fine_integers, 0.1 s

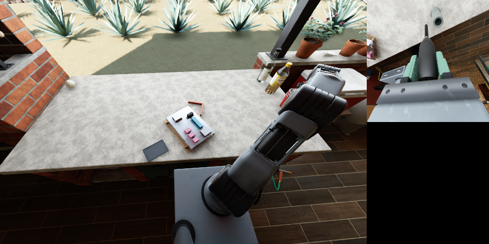R 389 -423 288, -17 5 -98, -29 -96 0, 37. Base. Head -4 54. Camera 13 161 764, 59 -4 -81, -7 -100 0
38913,-42346,28845,-30666,4547,2692,3722,0,0,0,-687,9433

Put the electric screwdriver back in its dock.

37603,-45205,29034,-30485,5329,2670,0,5,0,3,-708,9427
